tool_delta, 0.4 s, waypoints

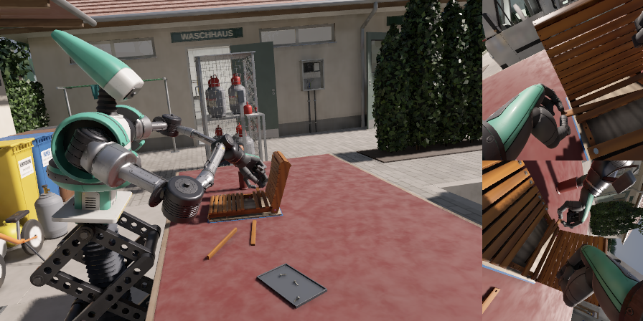R 42 367 1165, 58 78 -21, 20 11 97, 0, tips 21 44 80, 18 46 124, 6 43 74, -10 40 66, -22 38 60. L 32 444 1348, 8 95 -29, -99 6 -8, 3, tips 18 -34 106, 19 -58 108, 7 -45 63, -10 -43 56, -22 -42 51. Base. Camera 481, -2 22 97, 100 9 0

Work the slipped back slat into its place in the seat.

Rt499501500i499501500m500500500r500500500l500500500 L500500500500500500498t501496497i501505498m500501501r500500500l501501500 B500500500
